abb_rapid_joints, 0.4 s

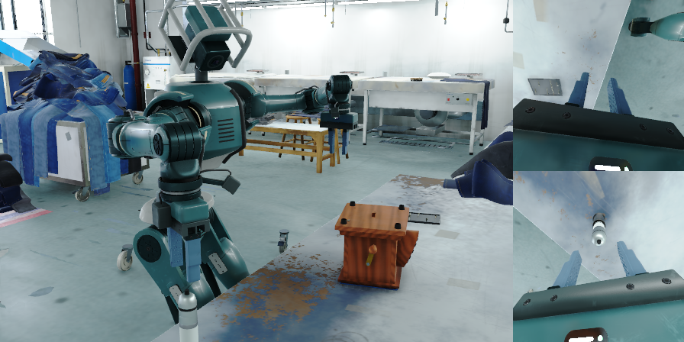R joints 121 80 -116 42 -90 97 -89, 338 -731 263, 0 0 -100, 77 -64 0, 60. L joints 86 53 -71 116 -85 106 -37, 400 219 273, 0 0 -100, -98 18 0, 32. Torso joints 389. Base. Camera 736 -1460 623, -34 91 -24, 94 34 -2
T_ROB_R: MoveAbsJ [120.8,79.6,-116.0,42.4,-89.6,97.1,-88.7], vmax, fine, tool0;
T_ROB_R: g_MoveTo 60.1;
T_ROB_L: MoveAbsJ [86.3,53.5,-70.7,115.9,-84.9,105.6,-37.3], vmax, fine, tool0;
T_ROB_L: g_MoveTo 31.8;
Set_torso [389.5];
Set_base [0.0,0.0,0.0];

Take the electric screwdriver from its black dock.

T_ROB_R: MoveAbsJ [119.6,80.0,-116.1,43.1,-88.9,95.9,-88.3], vmax, fine, tool0;
Set_base [0.0,-0.1,0.0];
